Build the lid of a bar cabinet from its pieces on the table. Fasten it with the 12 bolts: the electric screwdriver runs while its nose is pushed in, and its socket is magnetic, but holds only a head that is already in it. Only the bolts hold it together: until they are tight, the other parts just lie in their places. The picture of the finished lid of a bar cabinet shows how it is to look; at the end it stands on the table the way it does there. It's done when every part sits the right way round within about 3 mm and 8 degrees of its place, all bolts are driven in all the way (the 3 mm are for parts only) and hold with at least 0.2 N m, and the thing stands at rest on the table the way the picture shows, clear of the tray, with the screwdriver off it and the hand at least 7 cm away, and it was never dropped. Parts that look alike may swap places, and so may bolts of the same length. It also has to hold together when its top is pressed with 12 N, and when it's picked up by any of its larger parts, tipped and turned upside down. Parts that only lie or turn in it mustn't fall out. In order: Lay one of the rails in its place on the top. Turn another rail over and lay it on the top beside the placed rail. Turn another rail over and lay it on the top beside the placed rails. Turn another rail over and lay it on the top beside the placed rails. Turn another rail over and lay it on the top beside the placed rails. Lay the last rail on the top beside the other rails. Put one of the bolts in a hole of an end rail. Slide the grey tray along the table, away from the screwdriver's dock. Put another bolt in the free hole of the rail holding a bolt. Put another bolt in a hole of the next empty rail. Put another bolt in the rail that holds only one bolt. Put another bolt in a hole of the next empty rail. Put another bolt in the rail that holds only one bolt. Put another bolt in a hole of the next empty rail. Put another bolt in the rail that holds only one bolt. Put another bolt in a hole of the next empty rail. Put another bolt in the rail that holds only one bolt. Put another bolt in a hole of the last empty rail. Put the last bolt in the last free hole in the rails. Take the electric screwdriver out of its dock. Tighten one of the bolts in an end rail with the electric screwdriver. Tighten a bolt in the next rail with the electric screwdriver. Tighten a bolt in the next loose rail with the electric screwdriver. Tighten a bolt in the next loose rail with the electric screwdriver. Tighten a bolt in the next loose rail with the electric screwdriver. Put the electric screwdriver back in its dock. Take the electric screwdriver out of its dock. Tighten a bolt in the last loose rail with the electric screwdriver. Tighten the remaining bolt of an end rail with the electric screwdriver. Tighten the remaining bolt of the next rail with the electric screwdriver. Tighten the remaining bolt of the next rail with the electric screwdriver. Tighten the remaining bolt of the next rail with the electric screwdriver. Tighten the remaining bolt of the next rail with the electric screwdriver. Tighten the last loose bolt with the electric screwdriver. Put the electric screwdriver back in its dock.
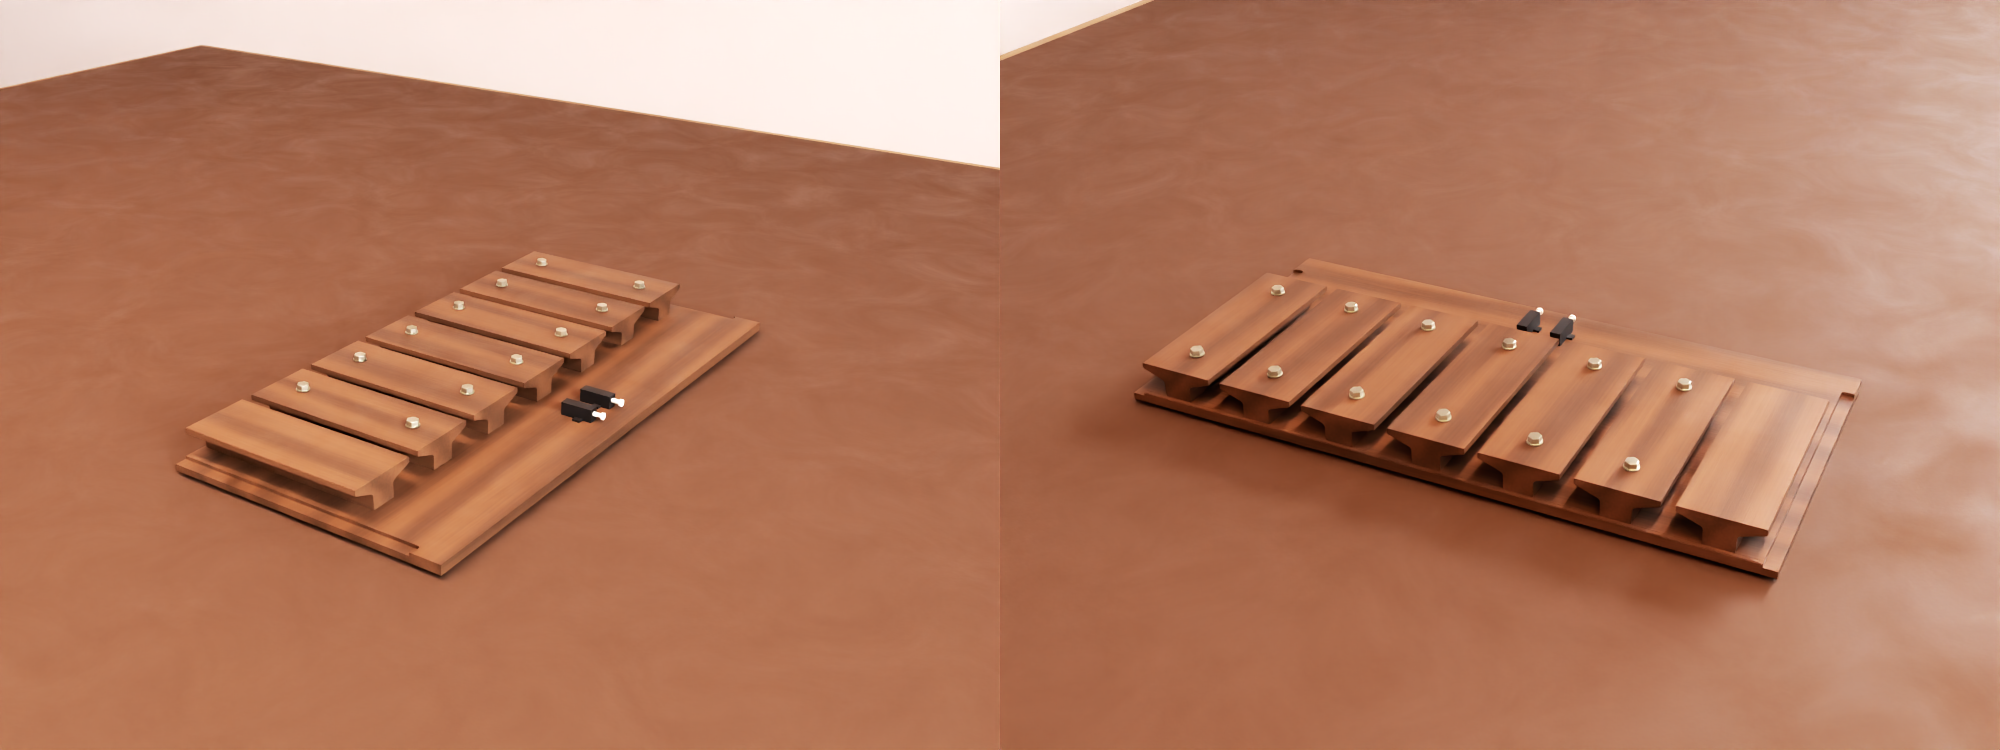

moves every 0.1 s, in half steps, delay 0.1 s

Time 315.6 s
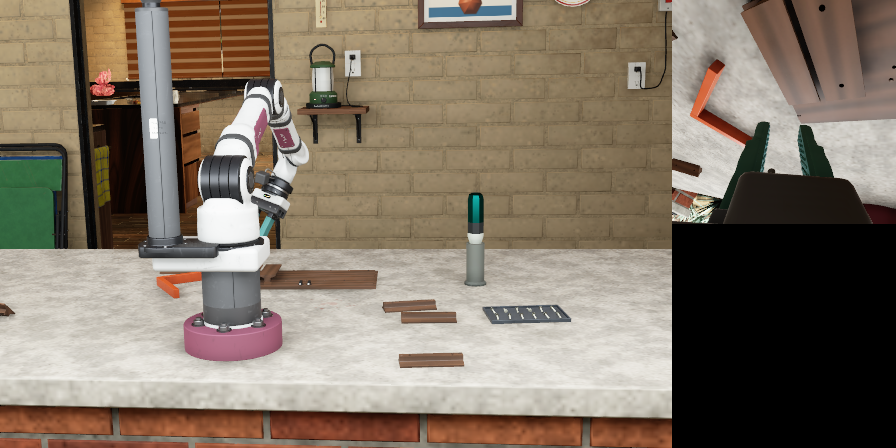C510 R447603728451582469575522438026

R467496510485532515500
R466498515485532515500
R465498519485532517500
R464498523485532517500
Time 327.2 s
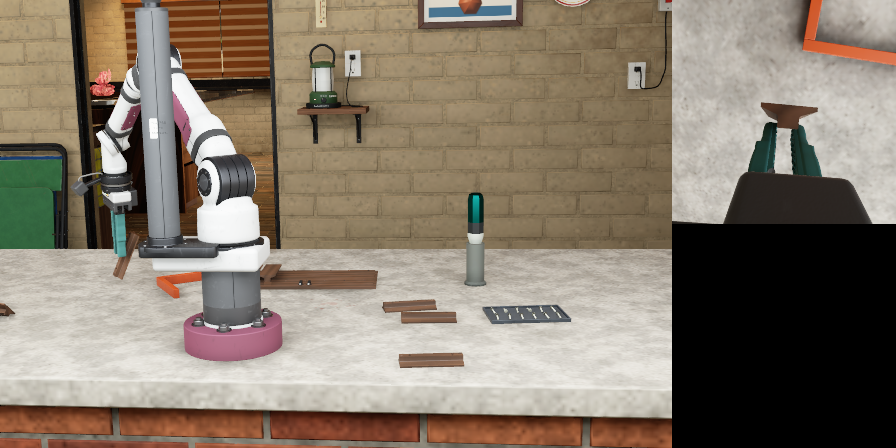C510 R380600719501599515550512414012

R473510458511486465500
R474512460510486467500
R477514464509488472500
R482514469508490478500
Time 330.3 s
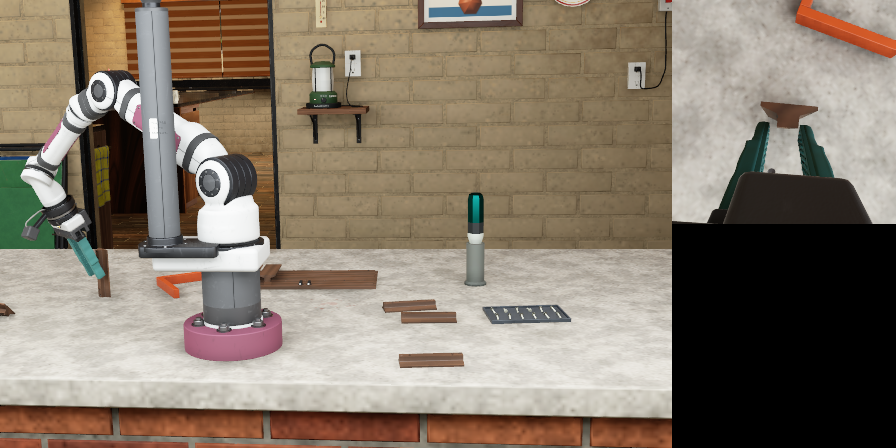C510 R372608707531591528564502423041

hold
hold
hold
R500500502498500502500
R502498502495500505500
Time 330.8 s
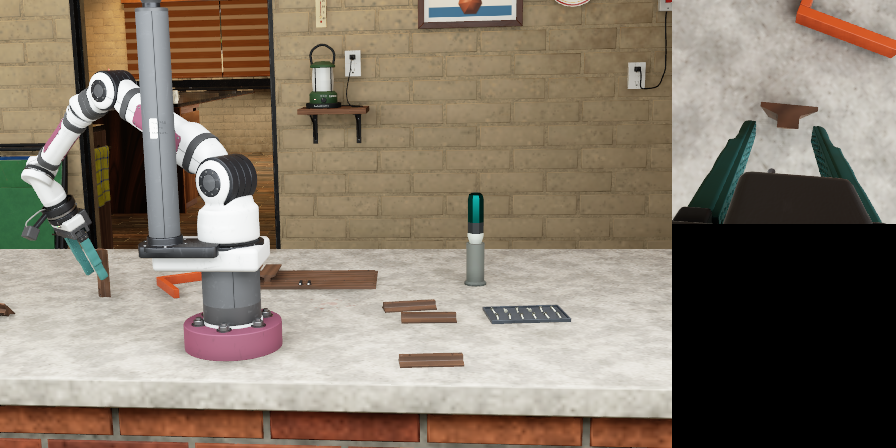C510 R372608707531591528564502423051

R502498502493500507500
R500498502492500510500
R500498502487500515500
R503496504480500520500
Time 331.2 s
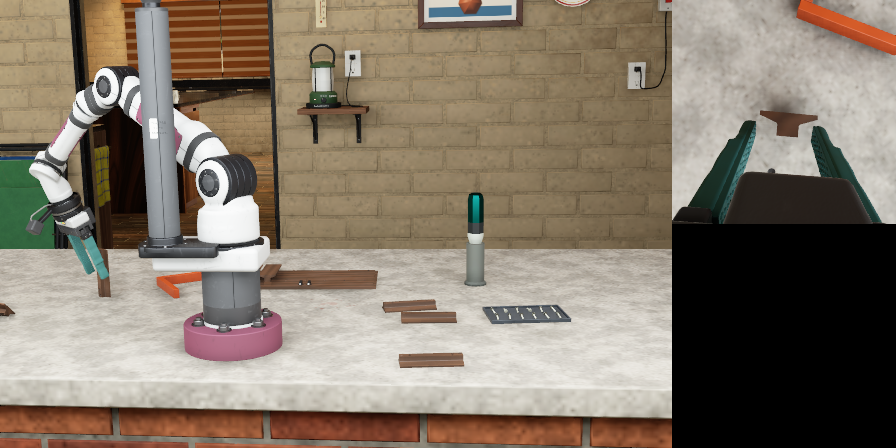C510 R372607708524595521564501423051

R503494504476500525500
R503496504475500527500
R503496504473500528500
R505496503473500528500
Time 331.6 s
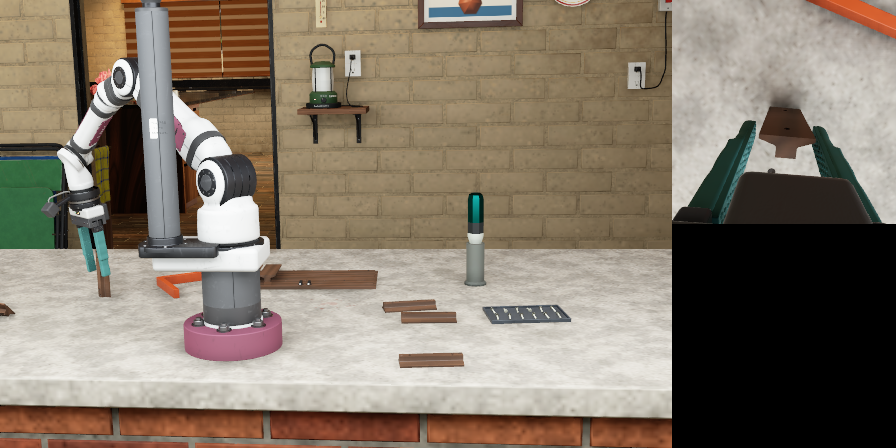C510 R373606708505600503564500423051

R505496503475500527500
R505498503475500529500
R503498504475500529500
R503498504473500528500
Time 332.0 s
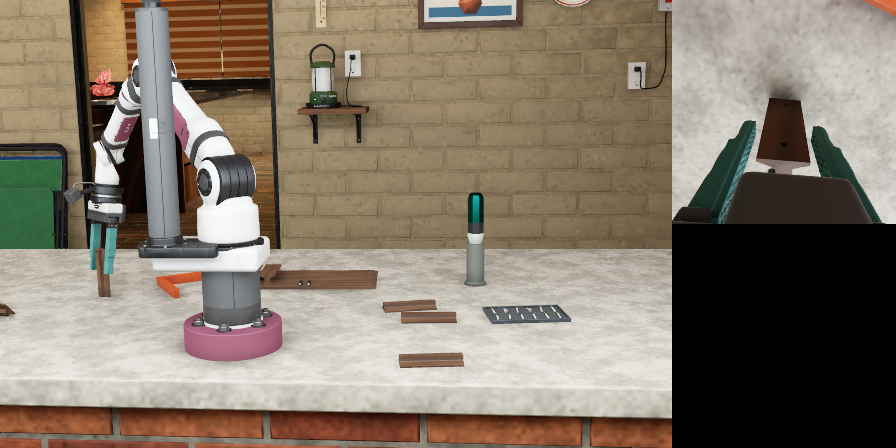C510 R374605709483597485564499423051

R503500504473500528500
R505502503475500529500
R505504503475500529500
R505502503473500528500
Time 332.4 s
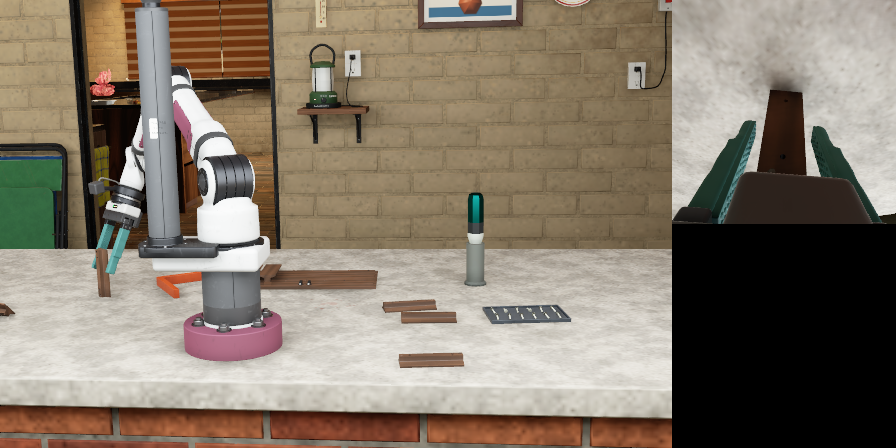C510 R375606709464587468564498423051

R503502504473500528500
R505502503475500527500
R504504501475500529500
R502504502475500529500
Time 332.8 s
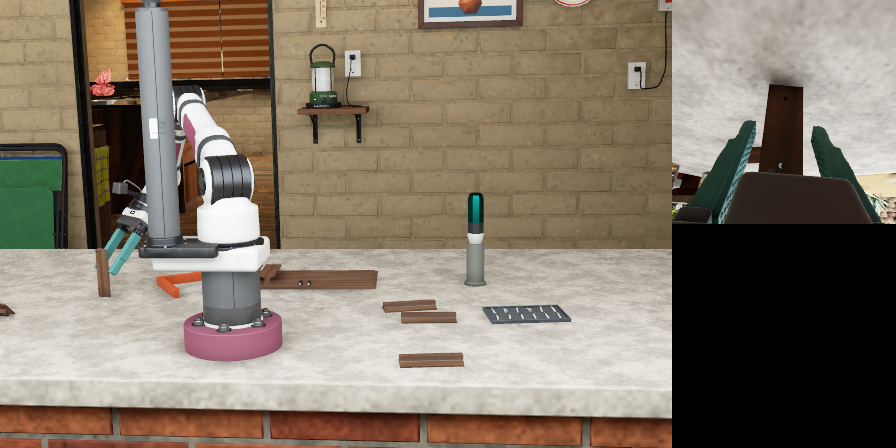C510 R375606710449573454564497424051

R502506502473500528500
R504506501473500528500
R504508501475500529500
R502508502477500527500
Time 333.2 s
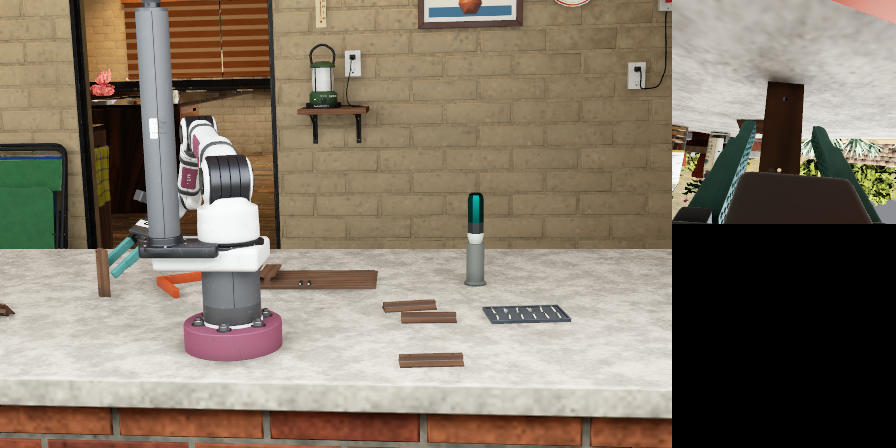C510 R376607710435548441566496425051

R503508504478500525500
R500506502482500520500
R500504502488500513500
R500502502493500507500
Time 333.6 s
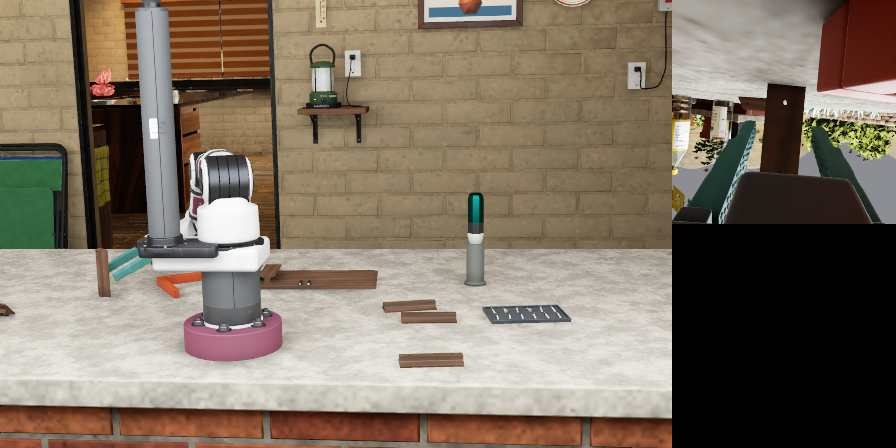C510 R377608711430531436566496425051

R500500502495502505500
hold
hold
R500500500498500502500
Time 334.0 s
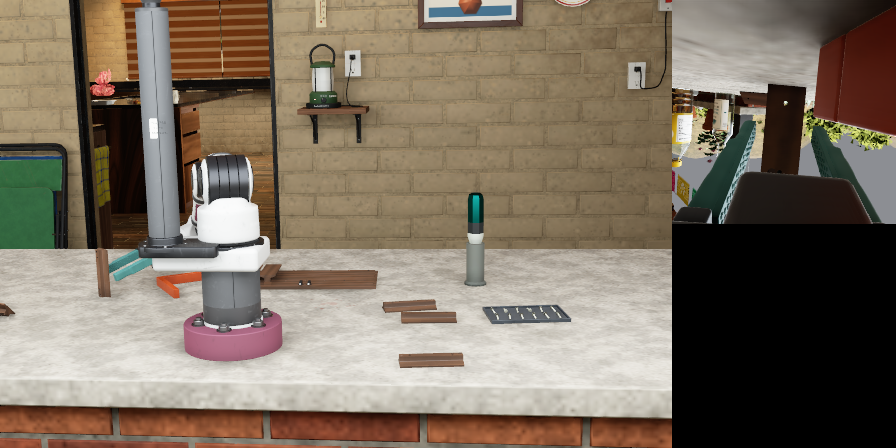C510 R377608711428528436566496425051

hold
hold
hold
R498500500498500502500
hold
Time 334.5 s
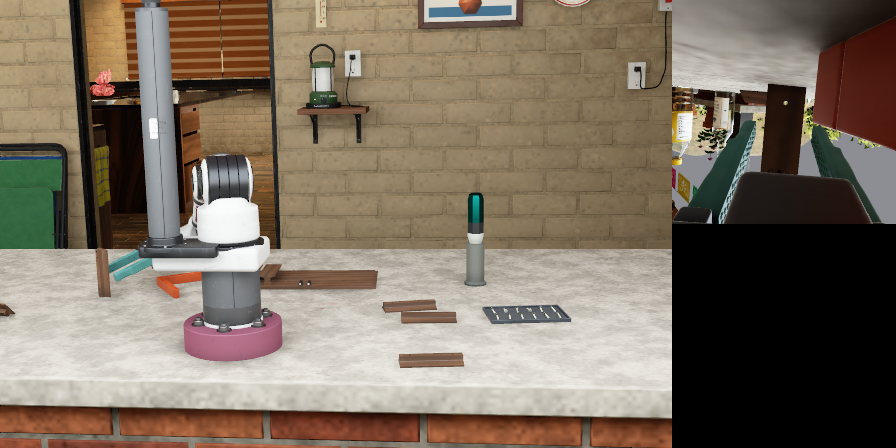C510 R377608711428526436566496425051

R500502500
hold
hold
hold
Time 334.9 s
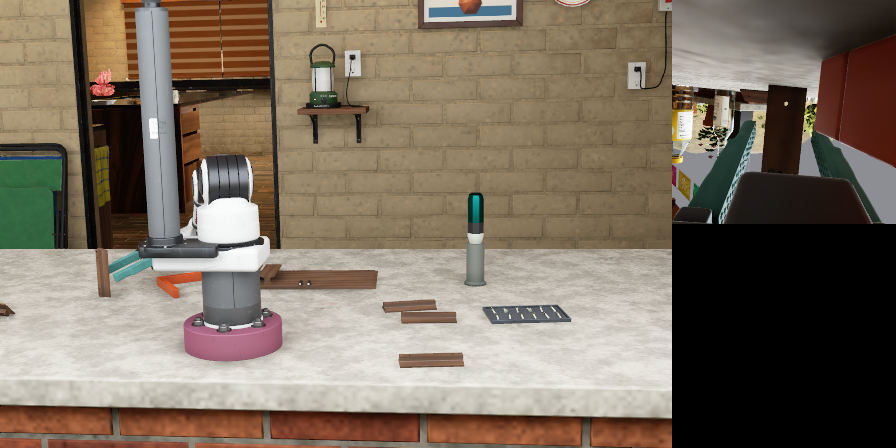C510 R377608711428525435566496425051

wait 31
R498500498
R495498495
R495498495
R497500496500500498500
R498500498
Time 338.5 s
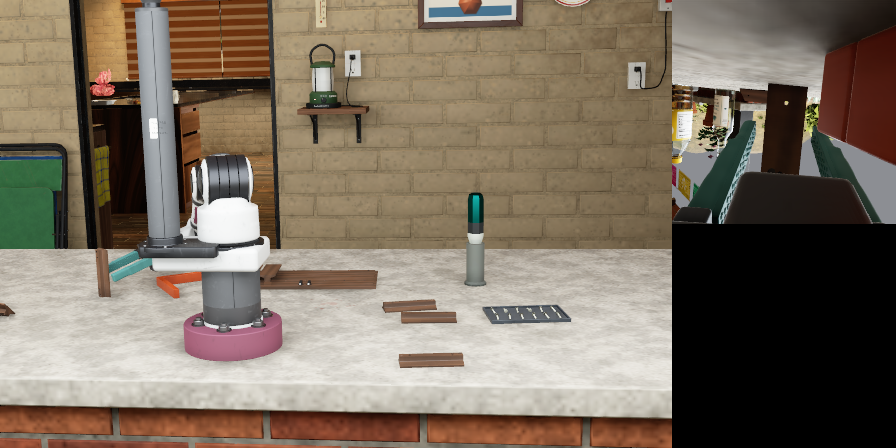C510 R376608711428525435566496425051

R498500498
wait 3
R500500500500500500481
hold
hold
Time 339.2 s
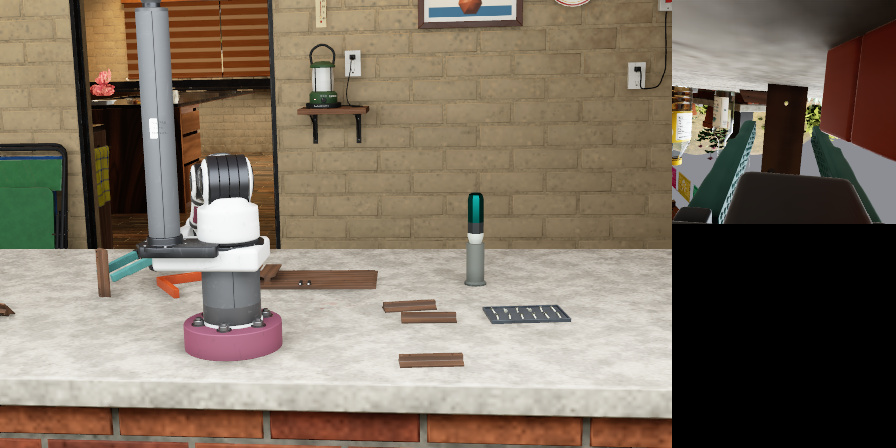C510 R376608710428526435566495425051

hold
hold
hold
R500500500500500500495
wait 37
R502494500
R502482500
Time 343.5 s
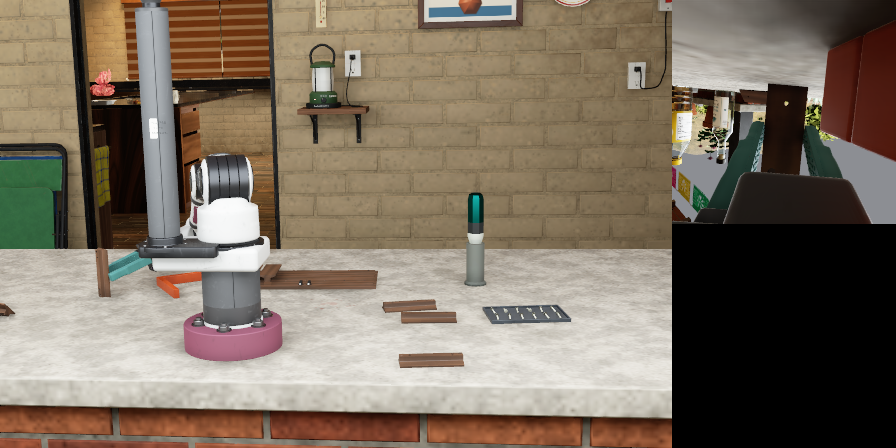C510 R376608710428526435566495425036

R509470502504498499500
R520460506509496496500
R539460511517494493500
R560466515524490489500
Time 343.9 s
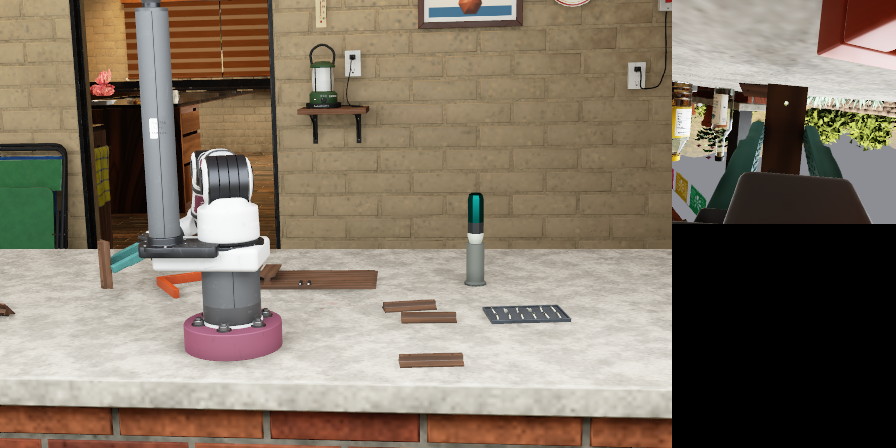C510 R379601711429530436567498425036

R573476518530488488500
R575484520532486486500
R576488522534486485500
R576490526534486485500
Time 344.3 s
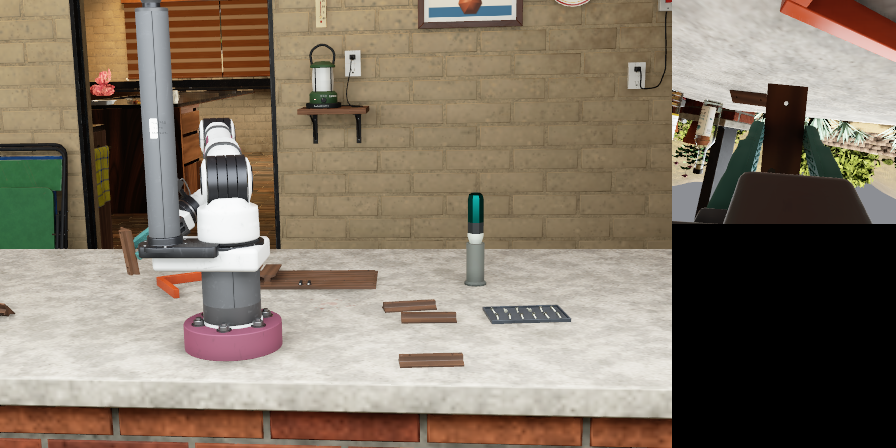C510 R393597715437550440572507431036

R577494528534488485500
R576496524534488485500
R576496524534488485500
R576498524532488486500
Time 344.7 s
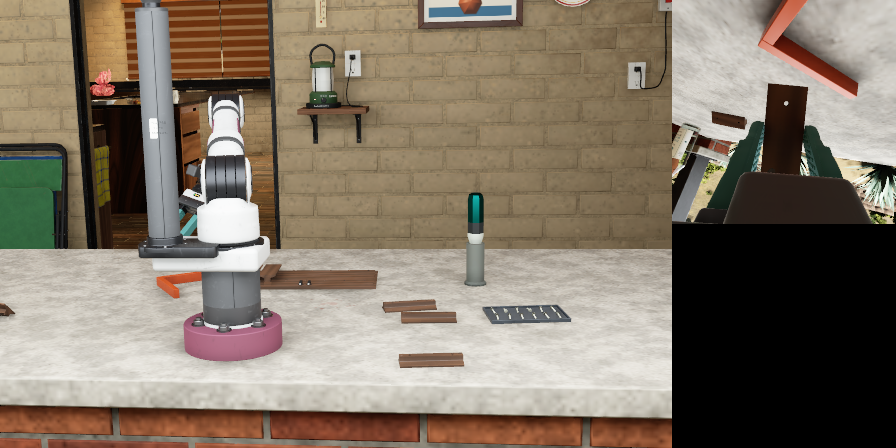C510 R410596720448569450579516440036

R578502525532488486500
R580504525534488485500
R580504525535488483500
R578502525533488483500
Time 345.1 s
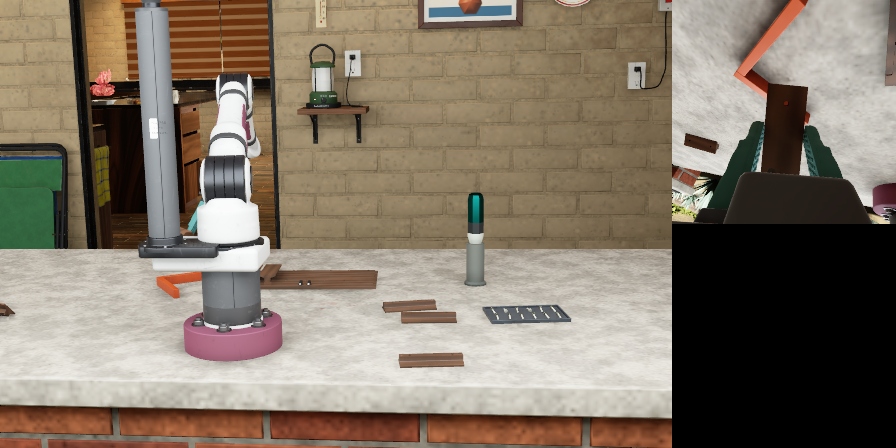C510 R426596725459584464585521451036

R577502528534488485500
R577504528534490485500
R578506525534490485500
R578508523534488485500
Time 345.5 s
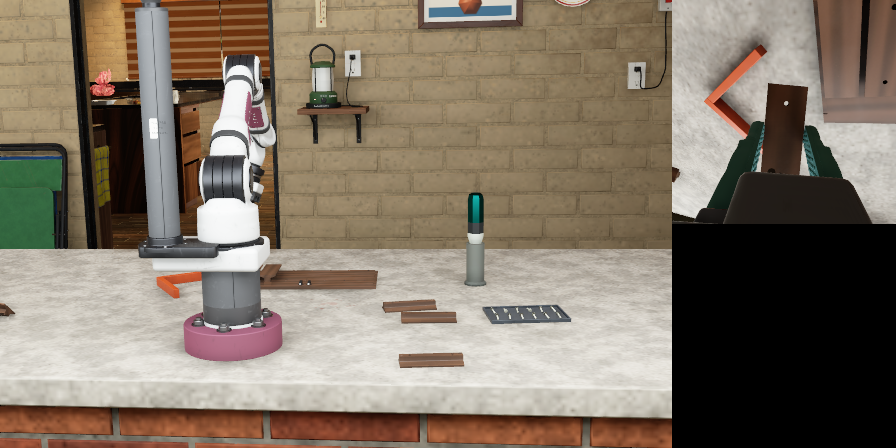C510 R442597730470594483590522463036

R578508521533488483500
R578510521533490483500
R578514523534490485500
R576520526534490485500
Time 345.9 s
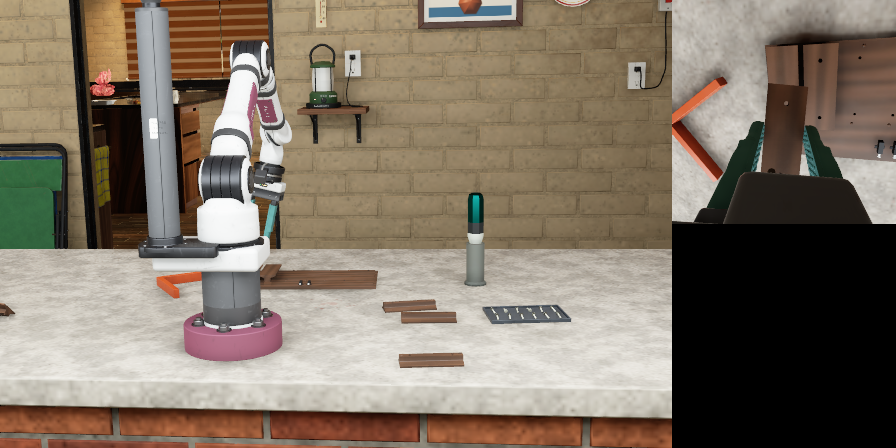C510 R459599735480598504595520476036

R570528525532490486500
R557534521528492486500
R542536514520494490500
R526536509511496494500
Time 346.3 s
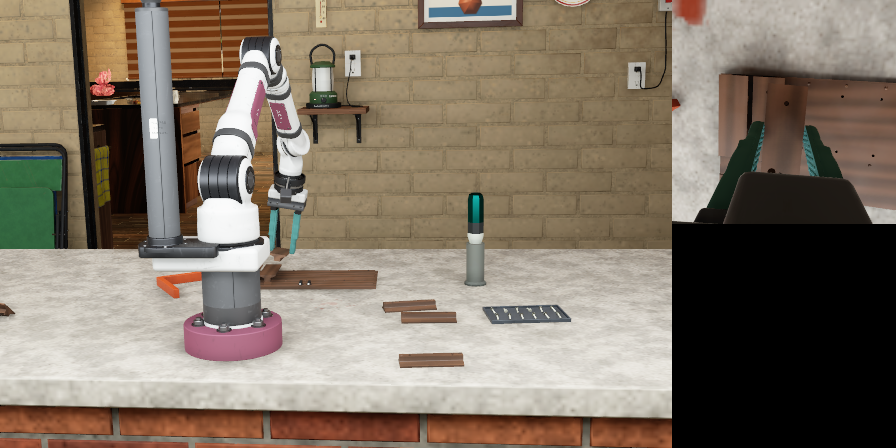C510 R472605739488597523598516486036

R511530504506500497500
R504522501
R502512500
R500506500
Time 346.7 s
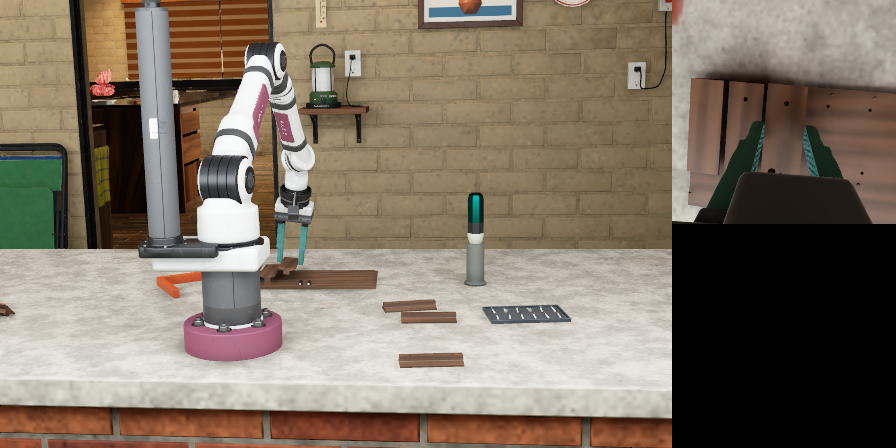C510 R474611740489596527598514487036

hold
hold
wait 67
R500502500
R502506500
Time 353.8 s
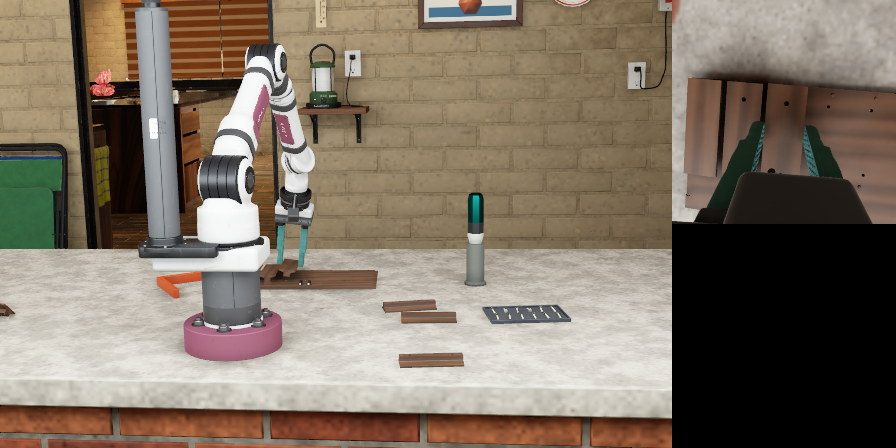C510 R474611740489596527598514487036

R502508500
R500508502
R500508502502500502500
R500506502
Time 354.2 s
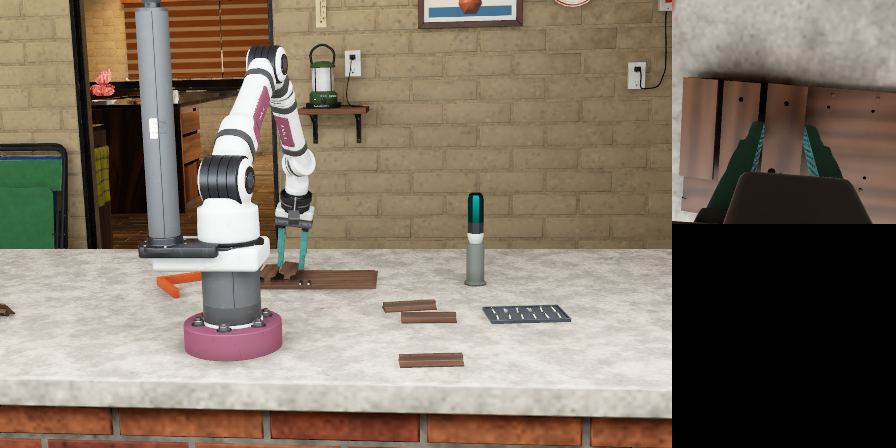C510 R474613740489596527598515488036

R500504500
hold
R498502500
R500502500
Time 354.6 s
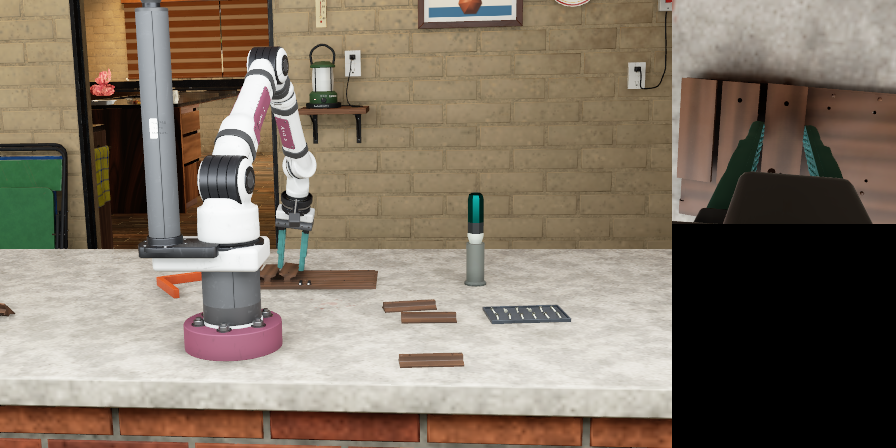C510 R474614740489596527598515488036

hold
hold
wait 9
R498502500
hold
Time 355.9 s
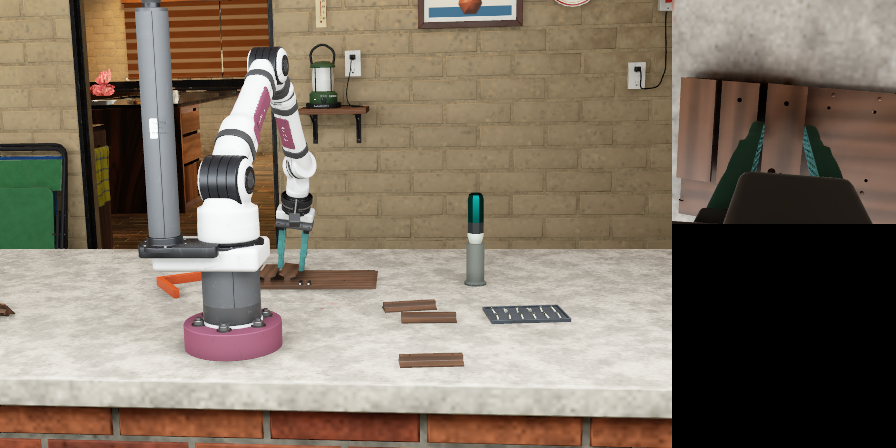C510 R474614740489596527598515488036

hold
R500502500
hold
hold
hold
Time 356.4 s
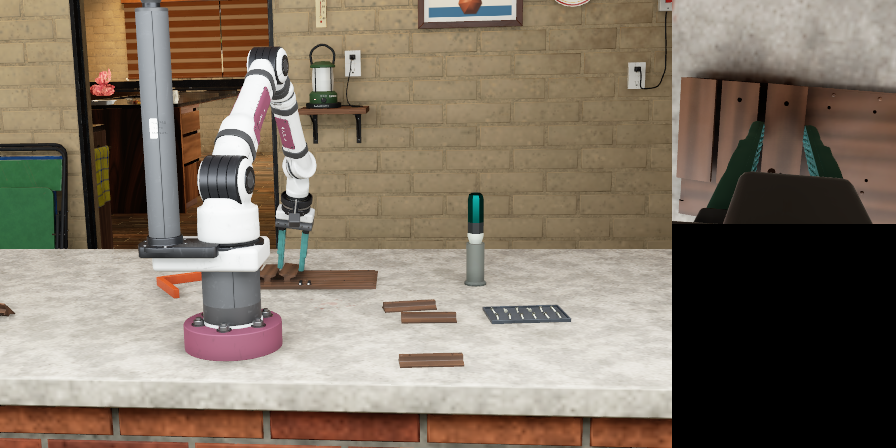C510 R474614740489596527598515488036

hold
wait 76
R500502500500500500514
R500502500500500500508
hold
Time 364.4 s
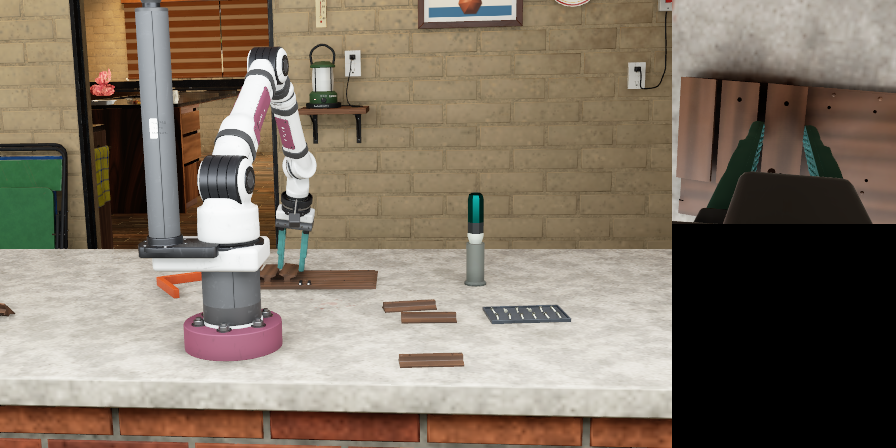C510 R474614740489596527598515488048

R500488500
R500474500498500500476
R512466487494506503500
R525466471489514508500
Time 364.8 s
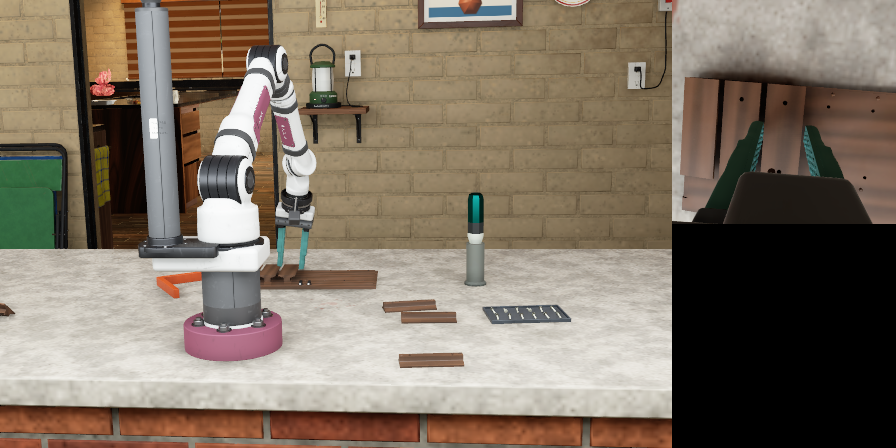C510 R474611740489596527598515487025

R536470456484520513500
R545476448480524514500
R550480445478526514500
R550484445476526515500
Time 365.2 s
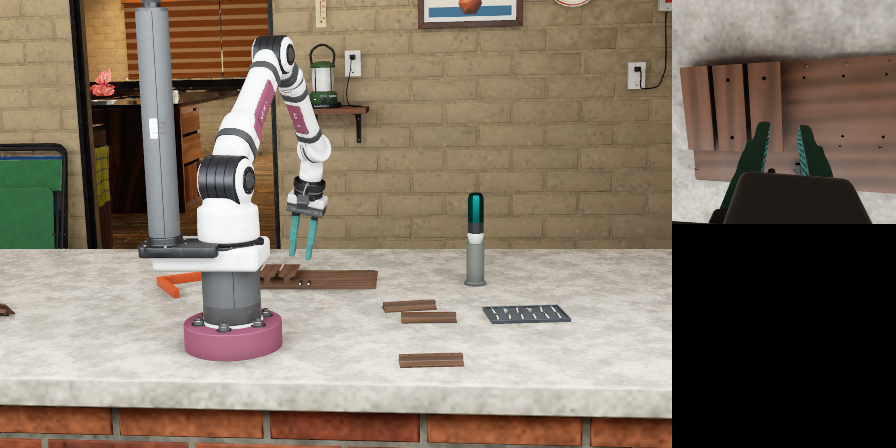C510 R482605730483597518593522470025

R548490446476526515500
R548494446478526514500
R548496444479526516500
R550496445477526517500
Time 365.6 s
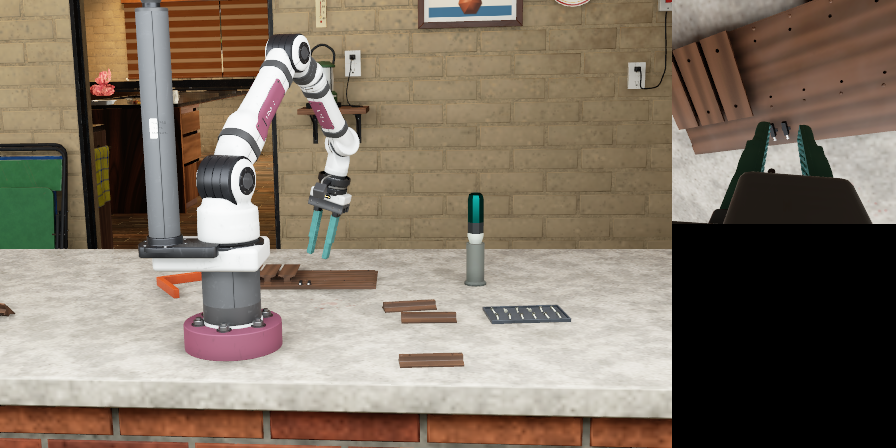C510 R492602718475596508583526450025

R551498447476526515500
R551500449478526514500
R549500450478526514500
R547500448478526514500
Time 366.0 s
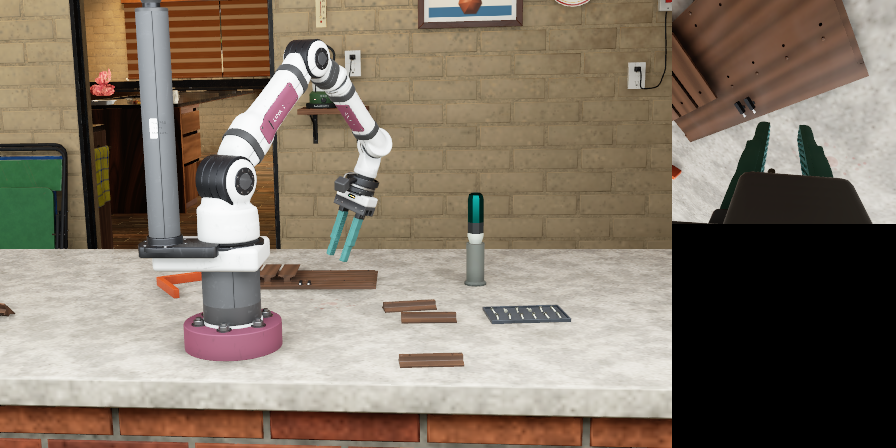C510 R502602707464593499568526431025

R547500448478526514500
R547502448478526514500
R546502446478526514500
R546502444478526514500
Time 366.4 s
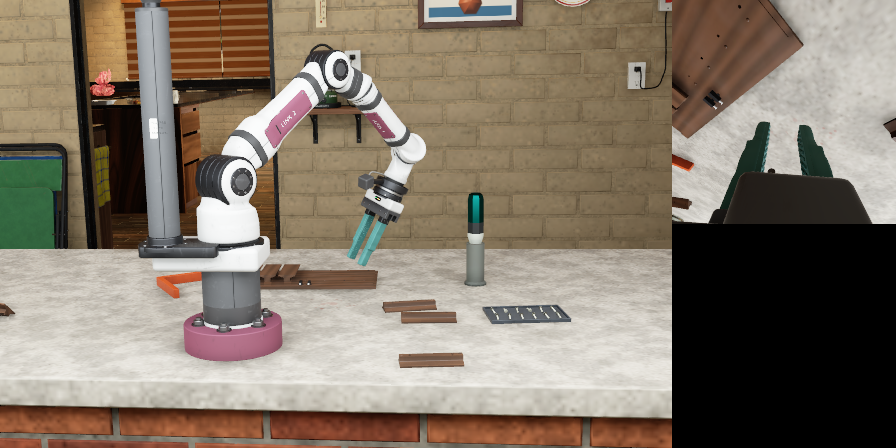C510 R512601695453588493550521416025

R546504446478526514500
R549508448478526514500
R549510448478526514500
R548510446478526514500
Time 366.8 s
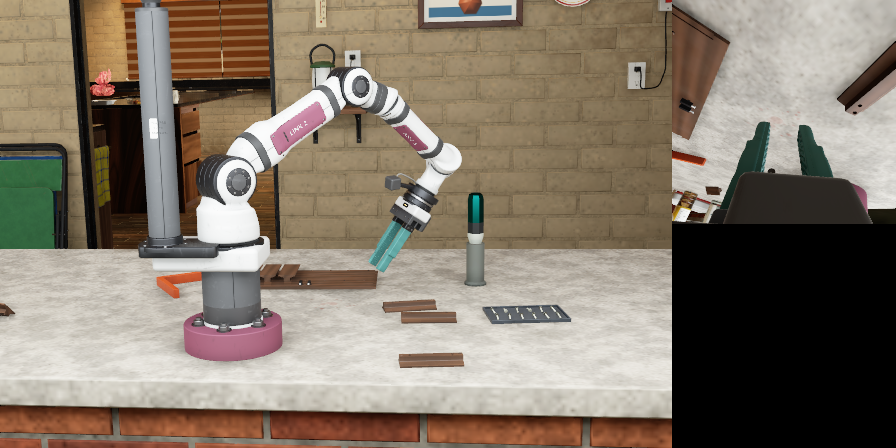C510 R521602684442581491531512406025

R545514450478524514500
R540518453480522514500
R533522461486518511500
R525524471489512506500
